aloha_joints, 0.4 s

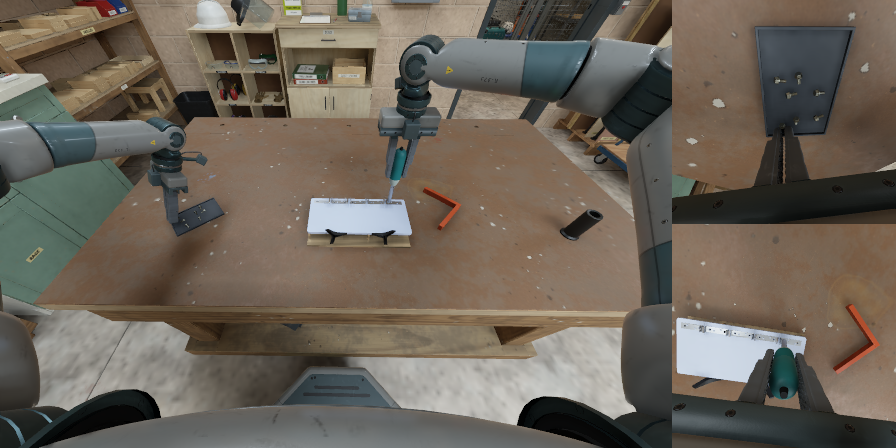R joints 104 30 -101 91 -79 86 -121, 650 -155 165, 0 -1 -100, 1 -100 1, 32. L joints 97 49 -120 75 -86 92 -18, 596 526 19, -32 28 -90, -67 -74 0, 4. Torso joints 599. Base. Camera 132 3 559, 64 1 -77, 2 -100 0
[1.696, 0.851, -2.088, 1.305, -1.509, 1.603, -0.314, 0.04, 1.816, 0.528, -1.758, 1.593, -1.373, 1.509, -2.110, 0.25, 0.599, 0.000, 0.000, 0.000]

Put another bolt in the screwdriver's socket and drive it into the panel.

[1.698, 0.853, -2.087, 1.312, -1.512, 1.598, -0.308, 0.00, 1.809, 0.529, -1.758, 1.591, -1.369, 1.505, -2.114, 0.00, 0.598, 0.000, 0.000, 0.000]
